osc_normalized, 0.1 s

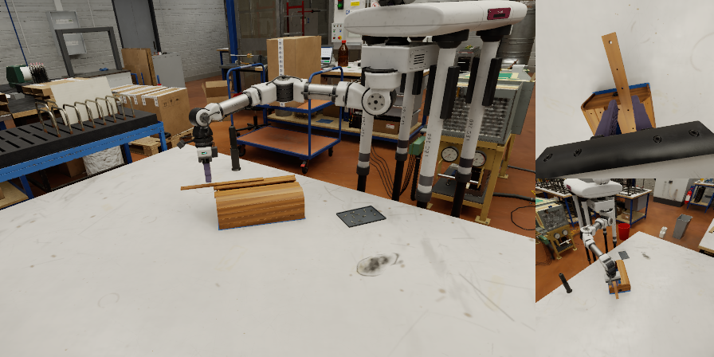R 819 -269 144, 5 13 -99, -40 -91 -14, 25. Base. Camera 1220 817 661, -47 -77 -42, -84 54 -5

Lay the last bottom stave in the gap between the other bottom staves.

[-0.007, -0.018, -0.007, 0.151, -0.068, 0.000, 0.37, 0.000, 0.000, 0.000]
